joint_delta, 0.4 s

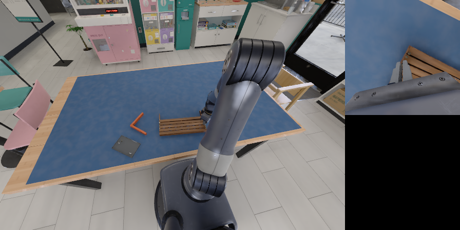R joints 27 33 109 0 38 116, 379 -161 43, 0 0 -100, -60 80 0, 6. Torso joints 430. Base. Camera 13 138 687, 59 -12 -80, -20 -98 0

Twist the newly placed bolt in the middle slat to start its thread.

R500504500500496738497 B500500500
